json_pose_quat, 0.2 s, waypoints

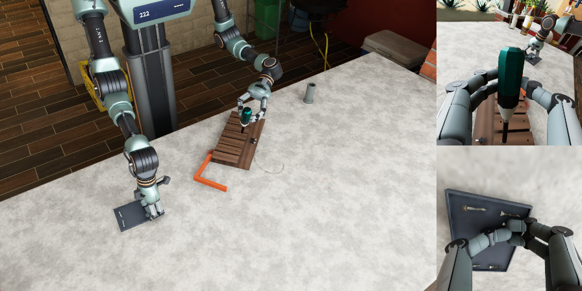R 591 -338 2, 11 -11 -99, 98 18 9, 0, tips 0 -6 128, 12 4 129, -12 4 130. L 515 110 180, 44 -84 -32, -82 -52 23, 27, tips 0 23 145, 12 -21 147, -12 -22 146. Base. Camera 1252 -496 964, -59 39 -70, 55 84 0
{"right": {"position": [0.591, -0.338, 0.002], "rotation": [0.078, 0.640, 0.764, -0.010], "gripper": 0.000, "thumb": [0.000, -0.006, 0.128], "index": [0.012, 0.004, 0.129], "middle": [-0.012, 0.004, 0.130]}, "left": {"position": [0.515, 0.110, 0.180], "rotation": [0.361, 0.741, -0.330, 0.459], "gripper": 0.027, "thumb": [0.000, 0.023, 0.145], "index": [0.012, -0.021, 0.147], "middle": [-0.012, -0.022, 0.146]}, "base": [0.000, 0.000, 0.000]}

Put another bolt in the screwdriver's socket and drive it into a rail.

{"right": {"thumb": [0.000, -0.004, 0.127], "index": [0.012, 0.003, 0.129], "middle": [-0.012, 0.002, 0.129]}, "left": {"gripper": 0.012, "thumb": [0.000, -0.003, 0.133], "index": [0.012, 0.001, 0.138], "middle": [-0.012, 0.000, 0.137]}}
